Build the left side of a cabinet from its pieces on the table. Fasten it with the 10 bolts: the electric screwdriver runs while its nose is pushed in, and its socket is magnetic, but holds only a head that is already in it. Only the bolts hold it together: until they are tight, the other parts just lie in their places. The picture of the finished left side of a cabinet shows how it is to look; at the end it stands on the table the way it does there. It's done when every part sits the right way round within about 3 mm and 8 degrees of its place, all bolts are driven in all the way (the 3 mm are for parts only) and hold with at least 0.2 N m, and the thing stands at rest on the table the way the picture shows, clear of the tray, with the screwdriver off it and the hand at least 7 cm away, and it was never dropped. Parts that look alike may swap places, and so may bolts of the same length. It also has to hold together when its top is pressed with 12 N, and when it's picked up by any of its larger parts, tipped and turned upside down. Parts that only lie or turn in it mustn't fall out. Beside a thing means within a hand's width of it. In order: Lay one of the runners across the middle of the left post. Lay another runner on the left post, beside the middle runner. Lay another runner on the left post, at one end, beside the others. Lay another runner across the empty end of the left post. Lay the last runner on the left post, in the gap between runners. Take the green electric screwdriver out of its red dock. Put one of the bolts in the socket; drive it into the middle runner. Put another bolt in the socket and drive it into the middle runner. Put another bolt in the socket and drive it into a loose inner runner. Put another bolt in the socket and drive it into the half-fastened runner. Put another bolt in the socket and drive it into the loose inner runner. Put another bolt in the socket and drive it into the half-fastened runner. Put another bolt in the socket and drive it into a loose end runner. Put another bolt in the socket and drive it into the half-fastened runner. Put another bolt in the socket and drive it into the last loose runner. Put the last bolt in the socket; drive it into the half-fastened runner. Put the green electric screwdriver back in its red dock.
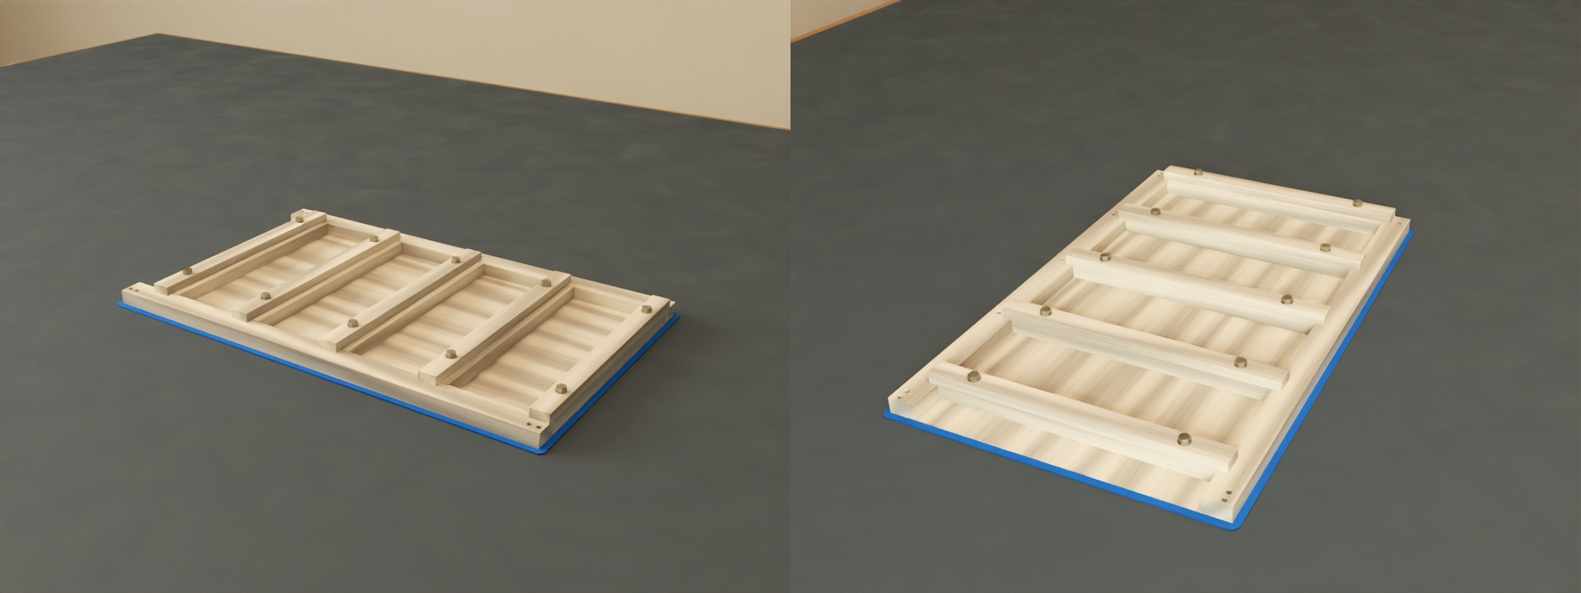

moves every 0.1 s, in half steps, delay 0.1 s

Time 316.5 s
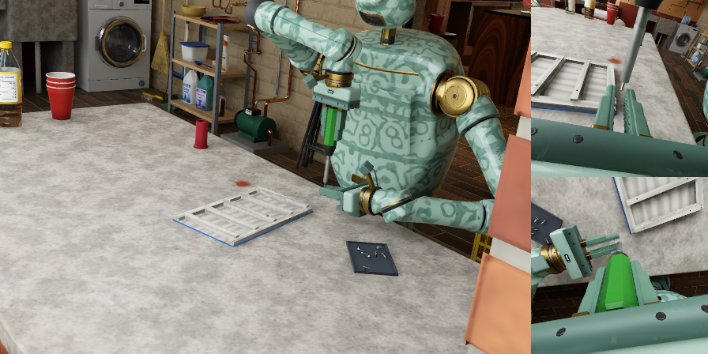C520 R553609640500600502431499573031e504545693 L551645639431516571572499570013e661636607

R502484500
R502492500
hold
R500496502
hold
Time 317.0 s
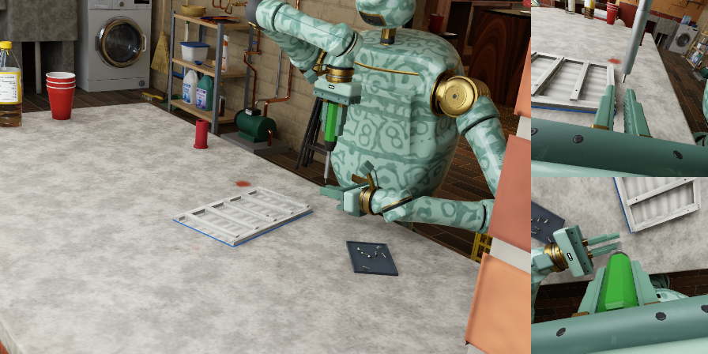C520 R553607639500600502431499573031e504544693 L551645639431516571572499570013e661636607

hold
hold
hold
hold
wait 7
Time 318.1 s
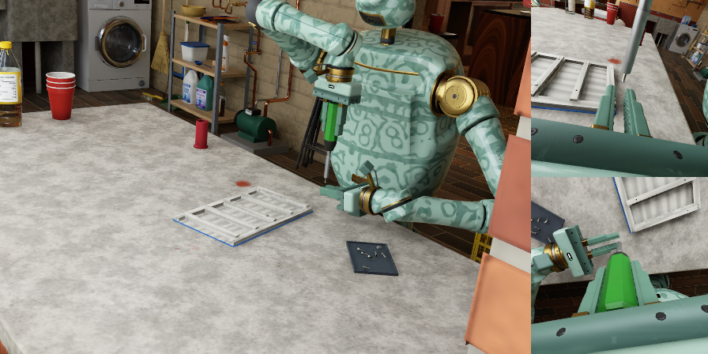C520 R553607639500600502431499573031e504544693 L551645639431516571572499570013e661636607

hold
hold
hold
hold
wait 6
